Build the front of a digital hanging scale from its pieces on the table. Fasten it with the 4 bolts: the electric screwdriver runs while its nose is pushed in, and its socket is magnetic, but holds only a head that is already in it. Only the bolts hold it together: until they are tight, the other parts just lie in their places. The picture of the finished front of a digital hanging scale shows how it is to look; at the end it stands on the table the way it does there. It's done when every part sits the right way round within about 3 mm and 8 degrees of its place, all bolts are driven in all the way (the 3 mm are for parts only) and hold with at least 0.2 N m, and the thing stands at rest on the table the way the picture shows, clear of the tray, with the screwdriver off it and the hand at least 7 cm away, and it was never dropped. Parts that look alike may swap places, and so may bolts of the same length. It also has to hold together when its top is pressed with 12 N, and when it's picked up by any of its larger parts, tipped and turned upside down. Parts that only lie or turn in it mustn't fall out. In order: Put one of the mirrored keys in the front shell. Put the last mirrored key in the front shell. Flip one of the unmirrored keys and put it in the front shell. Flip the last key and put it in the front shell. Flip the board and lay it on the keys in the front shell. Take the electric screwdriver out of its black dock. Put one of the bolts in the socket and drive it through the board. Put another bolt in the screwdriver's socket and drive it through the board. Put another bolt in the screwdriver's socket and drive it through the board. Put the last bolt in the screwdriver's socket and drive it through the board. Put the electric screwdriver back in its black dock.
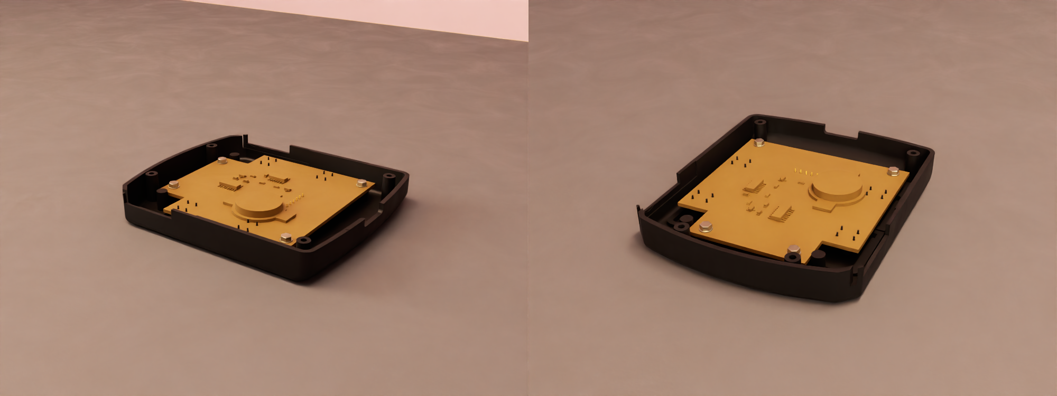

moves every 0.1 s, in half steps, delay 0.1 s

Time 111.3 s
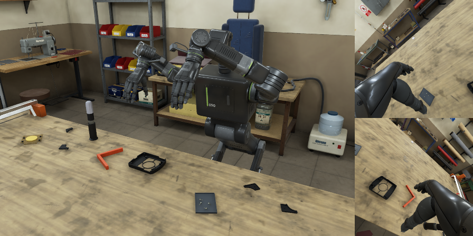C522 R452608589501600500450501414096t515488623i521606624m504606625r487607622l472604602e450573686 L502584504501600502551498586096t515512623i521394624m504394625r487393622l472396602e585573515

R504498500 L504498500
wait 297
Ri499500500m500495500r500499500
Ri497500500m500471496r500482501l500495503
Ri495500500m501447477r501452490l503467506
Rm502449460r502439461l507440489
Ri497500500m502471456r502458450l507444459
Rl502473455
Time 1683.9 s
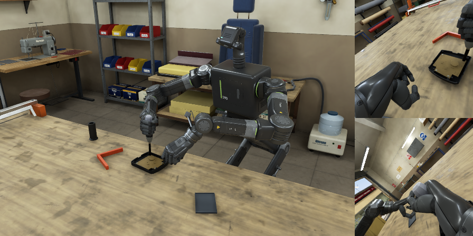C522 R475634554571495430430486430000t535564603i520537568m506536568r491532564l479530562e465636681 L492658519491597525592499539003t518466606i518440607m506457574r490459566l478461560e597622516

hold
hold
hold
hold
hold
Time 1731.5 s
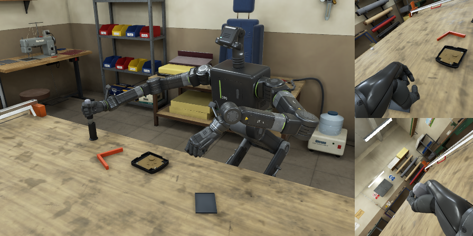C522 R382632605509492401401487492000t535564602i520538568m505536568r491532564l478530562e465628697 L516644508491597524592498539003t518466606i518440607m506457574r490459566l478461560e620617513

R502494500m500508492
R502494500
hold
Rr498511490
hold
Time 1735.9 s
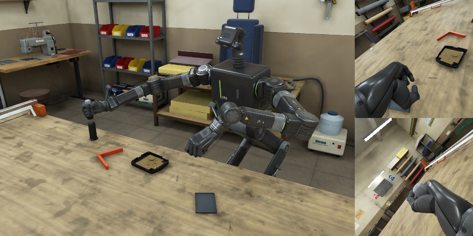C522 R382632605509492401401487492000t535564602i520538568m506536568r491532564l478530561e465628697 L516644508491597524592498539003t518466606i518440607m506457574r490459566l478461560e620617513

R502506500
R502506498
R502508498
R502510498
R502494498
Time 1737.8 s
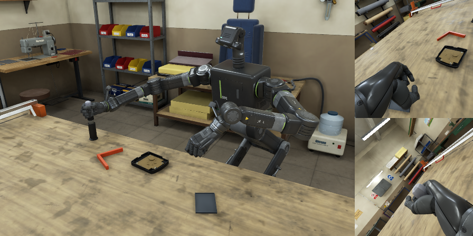C522 R382634606508493401401488493000t533541620i520541605m505542596r490533579l477531568e465628697 L516644508491597524592499539003t518466606i518440607m506457574r490459566l478461560e620617513

R504496498t488462499i500547507m499547517r498562531l492571528
Rt491479495i499521497l496553506
Rt495490497m500511499r500515499l502524494
Ri500505499r500511498l502509495
Ri500503499r500509499l501506497
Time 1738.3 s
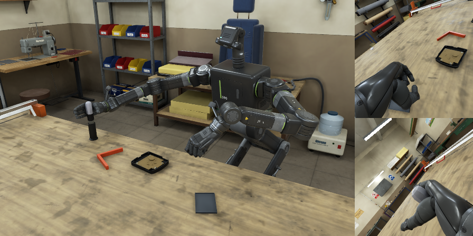C522 R382634606509492401401487492096t515489623i521603625m504603625r488599623l472596606e465628697 L516644508491597524592498539003t518466606i518440607m506457574r490459566l478461560e620617513

Rr500506499l500506497
Rl500504498
hold
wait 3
R504496500498500500500
R503498510
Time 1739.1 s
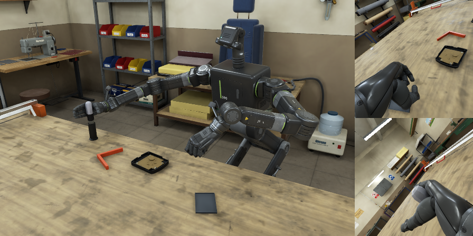C522 R382634606509492401401487492096t515488623i522605624m504606625r487607622l472604602e465628697 L516644508491597524592498539003t518466606i518440607m506457574r490459566l478461560e620617513

R502500524
R499500546
R498500566
R495502580
R494502584
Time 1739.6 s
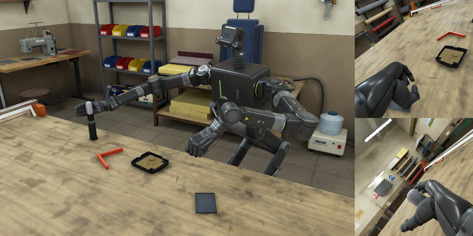C522 R381634613509492401401487492096t515488623i521605624m504606625r487607622l472604602e466628701 L516644508491597525592498539003t518466606i518440607m506457574r490459566l478461560e620617513

R495502580
R497502570
R498502552
R500500532
R501500514
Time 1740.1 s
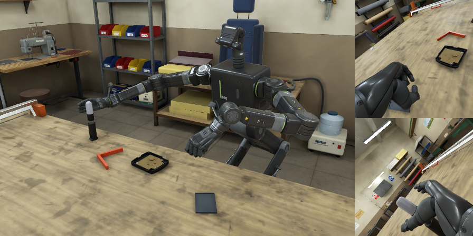C522 R380635630509492401401487492096t515488623i521605624m504606625r487607622l472604602e469625709 L516644508491597524592498539003t518466606i518440607m506457574r490459566l478461560e620617513

R502498504
hold
hold
hold
hold
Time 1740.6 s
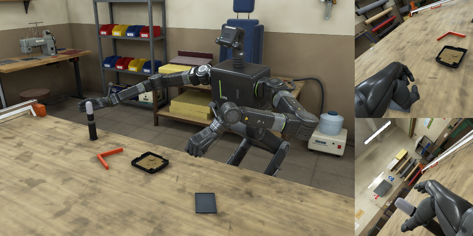C522 R380636632509492401401487492096t515488623i521605624m504606625r487607622l472604602e469625710 L516644508491597524592498539003t518466606i518440607m506457574r490459566l478461560e620617513

hold
hold
hold
hold
hold
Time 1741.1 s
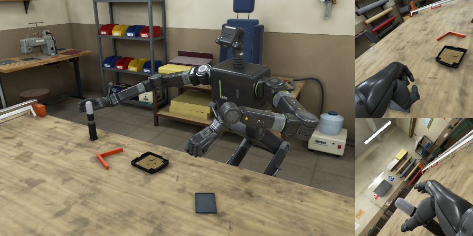C522 R380636632509492401401487492096t515488623i521605624m504606625r487607622l472604602e469625710 L516644508491597524592498539003t518466606i518440607m506457574r490459566l478461560e620617513

done
